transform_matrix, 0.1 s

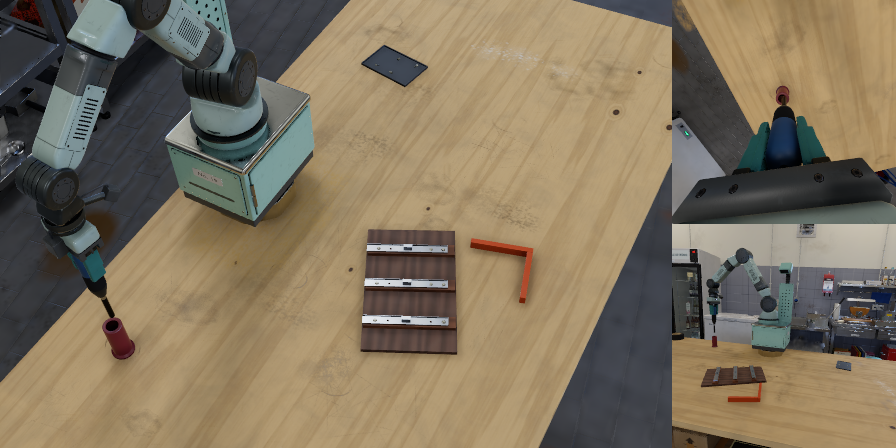R 8 -476 279, 0 0 -100, 99 -17 0, 36. Camera 917 -1001 1465, -37 53 -77, 86 51 -6
matrix: 0.167 0.986 0.005 0.008 0.986 -0.167 0.004 -0.476 0.004 0.004 -1.000 0.279; gripper: 0.036

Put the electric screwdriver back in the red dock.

matrix: 0.168 0.986 0.004 0.002 0.986 -0.168 0.002 -0.482 0.002 0.004 -1.000 0.271; gripper: 0.000
